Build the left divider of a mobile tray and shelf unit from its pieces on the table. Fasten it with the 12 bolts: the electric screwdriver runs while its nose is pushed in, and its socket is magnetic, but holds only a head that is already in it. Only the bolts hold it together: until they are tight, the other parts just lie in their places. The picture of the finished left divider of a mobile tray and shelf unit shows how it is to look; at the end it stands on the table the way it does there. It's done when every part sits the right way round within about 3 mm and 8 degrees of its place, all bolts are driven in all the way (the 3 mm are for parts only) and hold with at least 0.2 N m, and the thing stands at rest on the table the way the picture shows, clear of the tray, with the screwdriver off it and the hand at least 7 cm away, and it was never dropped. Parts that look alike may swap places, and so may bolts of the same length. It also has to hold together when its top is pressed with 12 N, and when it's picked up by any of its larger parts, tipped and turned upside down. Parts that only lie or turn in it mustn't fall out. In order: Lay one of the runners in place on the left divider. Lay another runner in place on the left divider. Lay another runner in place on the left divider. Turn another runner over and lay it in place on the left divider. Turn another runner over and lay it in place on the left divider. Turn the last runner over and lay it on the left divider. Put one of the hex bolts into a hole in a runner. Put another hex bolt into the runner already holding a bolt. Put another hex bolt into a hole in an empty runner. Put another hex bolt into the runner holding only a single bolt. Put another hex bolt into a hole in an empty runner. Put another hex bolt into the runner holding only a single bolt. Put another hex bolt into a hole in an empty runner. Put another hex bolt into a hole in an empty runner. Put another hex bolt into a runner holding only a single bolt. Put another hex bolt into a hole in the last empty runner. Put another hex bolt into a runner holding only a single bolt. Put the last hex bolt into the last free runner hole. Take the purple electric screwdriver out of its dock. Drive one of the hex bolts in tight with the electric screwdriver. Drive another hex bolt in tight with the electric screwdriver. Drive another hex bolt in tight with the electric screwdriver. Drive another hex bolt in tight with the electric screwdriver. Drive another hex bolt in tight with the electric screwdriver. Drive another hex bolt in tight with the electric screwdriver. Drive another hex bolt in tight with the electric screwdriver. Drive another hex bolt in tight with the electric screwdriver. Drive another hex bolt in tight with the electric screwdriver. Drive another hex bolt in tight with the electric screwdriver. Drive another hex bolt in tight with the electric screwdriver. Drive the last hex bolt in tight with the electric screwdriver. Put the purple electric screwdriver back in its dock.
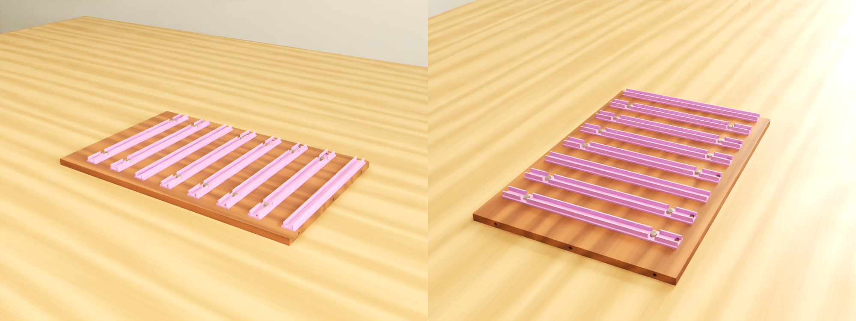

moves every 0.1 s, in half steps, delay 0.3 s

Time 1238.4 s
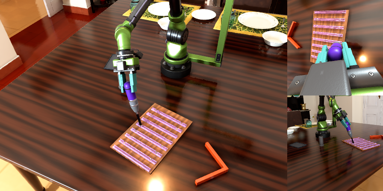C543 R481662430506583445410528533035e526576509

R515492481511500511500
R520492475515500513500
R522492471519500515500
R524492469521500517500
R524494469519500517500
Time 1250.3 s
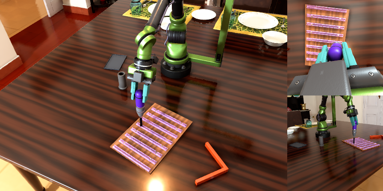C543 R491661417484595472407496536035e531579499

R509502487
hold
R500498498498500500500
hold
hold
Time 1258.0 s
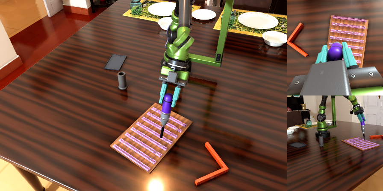C543 R517657406474584453408492537035e540577504

R499508476
R499504488
R500504496
R500504498
hold
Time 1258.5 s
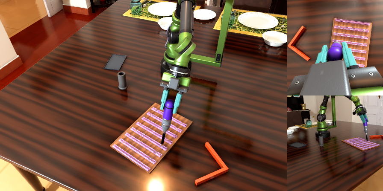C543 R517659399474584453408492537035e541579497

R500500500
hold
hold
hold
hold
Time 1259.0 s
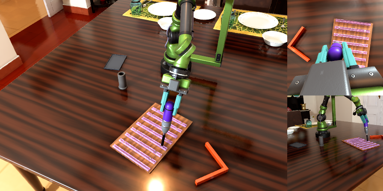C543 R517660399474584452407492537035e541579496

hold
hold
hold
hold
hold
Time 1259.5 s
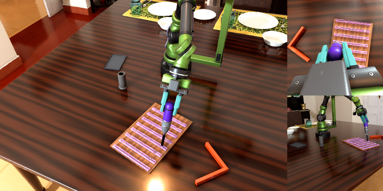C543 R517660399474584452408492537035e541579496

hold
hold
hold
R498500498
R496498496
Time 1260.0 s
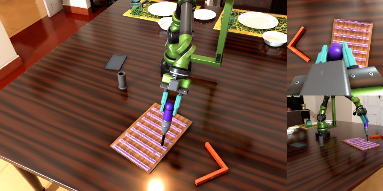C543 R517660399474584452408492537035e541579496

R491498491504500496500
R487496487508500493500
R481496481513500489500
R480496475515500487500
R478498473517500485500
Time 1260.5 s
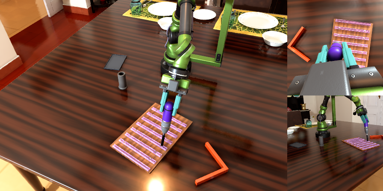C543 R516660398475585454407493537035e540580495

R481500477515500487500
R489500487
R496498496502500498500
hold
hold
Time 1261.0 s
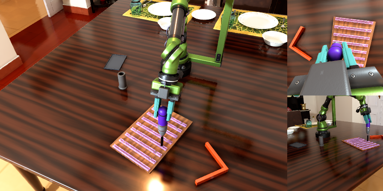C543 R511660392486593467407499537035e535585484

hold
hold
hold
hold
hold
